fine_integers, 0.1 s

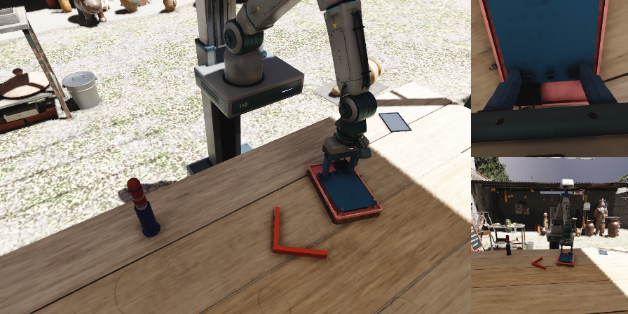R 569 25 52, 2 -1 -100, -30 -96 0, 72. Base. Camera 940 -530 688, -63 35 -69, 50 87 -2
56931,2463,5231,31033,-4695,393,7215,0,0,0

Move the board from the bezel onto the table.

56832,2455,4872,31033,-4701,397,7215,-2,3,0
